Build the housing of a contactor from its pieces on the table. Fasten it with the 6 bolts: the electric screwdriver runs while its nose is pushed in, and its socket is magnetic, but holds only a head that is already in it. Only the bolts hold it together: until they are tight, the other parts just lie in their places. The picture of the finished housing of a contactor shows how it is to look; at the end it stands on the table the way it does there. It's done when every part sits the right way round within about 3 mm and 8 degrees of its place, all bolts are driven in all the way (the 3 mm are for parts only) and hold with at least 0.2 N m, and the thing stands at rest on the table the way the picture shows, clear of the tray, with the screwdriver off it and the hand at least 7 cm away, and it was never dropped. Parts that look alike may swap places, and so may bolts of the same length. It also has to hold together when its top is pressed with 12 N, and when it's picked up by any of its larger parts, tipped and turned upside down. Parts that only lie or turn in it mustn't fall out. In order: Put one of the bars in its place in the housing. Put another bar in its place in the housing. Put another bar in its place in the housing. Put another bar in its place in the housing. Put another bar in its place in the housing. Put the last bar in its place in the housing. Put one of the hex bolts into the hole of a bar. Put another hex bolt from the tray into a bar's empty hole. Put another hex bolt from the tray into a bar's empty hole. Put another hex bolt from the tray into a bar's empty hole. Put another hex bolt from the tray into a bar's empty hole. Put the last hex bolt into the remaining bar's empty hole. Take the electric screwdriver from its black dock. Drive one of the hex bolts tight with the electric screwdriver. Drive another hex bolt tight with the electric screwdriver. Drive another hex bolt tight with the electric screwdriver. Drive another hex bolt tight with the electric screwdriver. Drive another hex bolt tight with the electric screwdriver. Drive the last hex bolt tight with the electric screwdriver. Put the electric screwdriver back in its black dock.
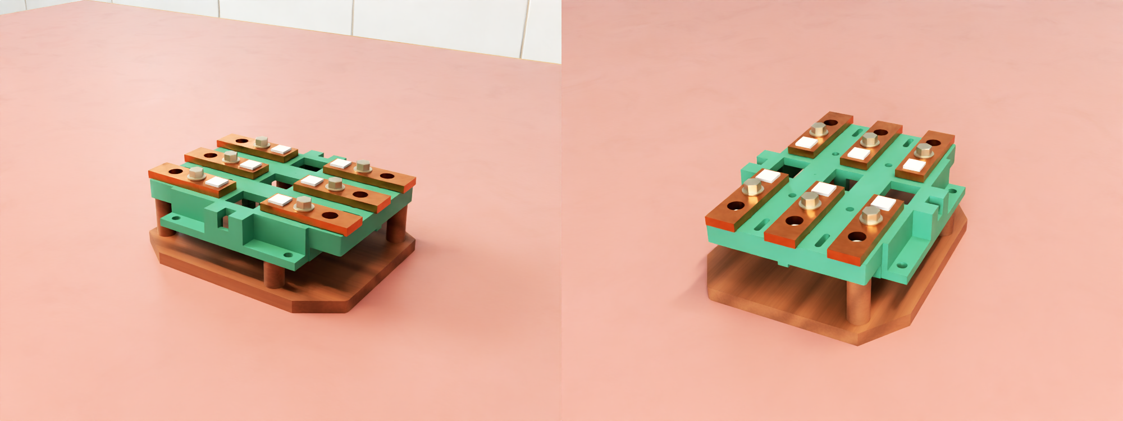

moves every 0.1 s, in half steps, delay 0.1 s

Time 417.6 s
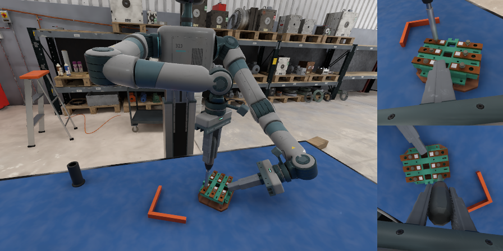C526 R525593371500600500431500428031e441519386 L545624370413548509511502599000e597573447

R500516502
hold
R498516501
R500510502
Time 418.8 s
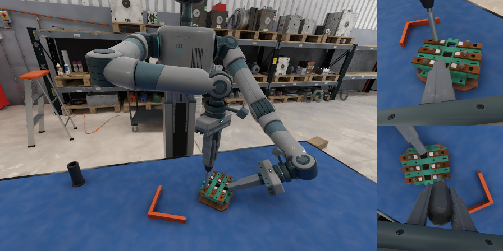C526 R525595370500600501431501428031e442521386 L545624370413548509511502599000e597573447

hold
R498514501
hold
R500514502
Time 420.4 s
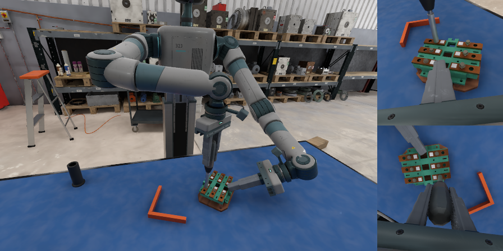C526 R525596371500600500431500428031e442521386 L545624370413548509511502599000e597573447

hold
hold
hold
Re498544508
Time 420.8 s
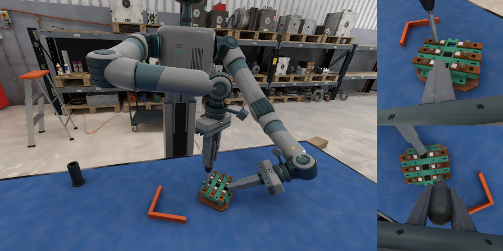C526 R525596370500600501431501428031e442521386 L545624370413548509511502599000e597573447

hold
hold
hold
hold
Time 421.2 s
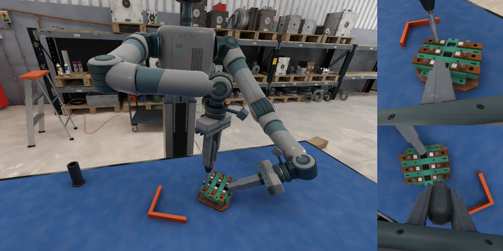C526 R525596370500600500431500428031e442525387 L545624370413548509511502599000e597573447

hold
hold
hold
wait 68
R498508501
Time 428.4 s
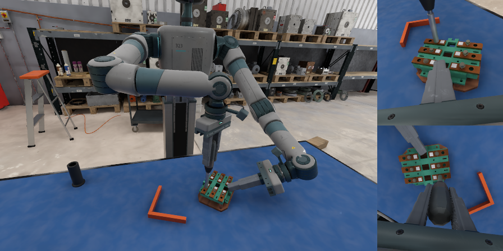C526 R525596370500600501430501428031e442526387 L545624370413548509511502599000e597573447

R500504502
R500496502
R500488502
R500482502
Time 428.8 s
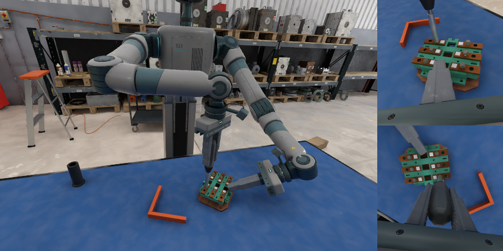C526 R525595370500600501430501428031e442525387 L545624370413548509511502599000e597573447

R501478504
R506472510
R510472519
R517482533 L500508508
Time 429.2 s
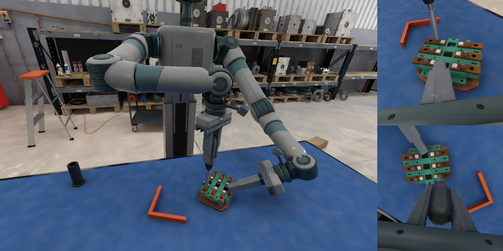C526 R525592371501600501431501428031e441524386 L545624369413548509511502599000e597573447

R523488543
R529494550 L501508506
R532496553
R534498556
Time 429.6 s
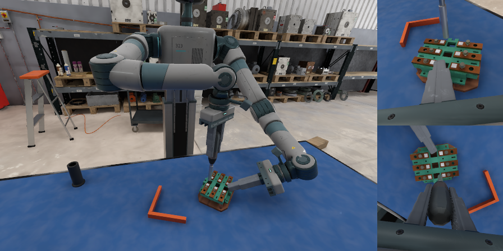C526 R529591377501600501430501428031e444523386 L545624370413548509511502599000e597573447

R532498553
R526498544 L499510506
R519498533
hold
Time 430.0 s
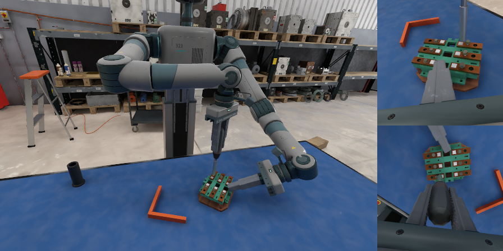C526 R534591385500600500431501428031e449524387 L545624370413548509511502599000e597573447

hold
hold
hold
R500496502
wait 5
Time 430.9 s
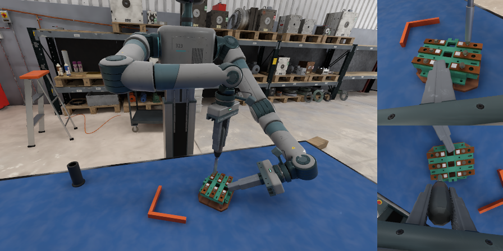C526 R535591387501600501431501428031e450525387 L545624370413548509511502599000e597573447

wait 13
R497502503
R495506503
R495512505
R497516503
R497520503
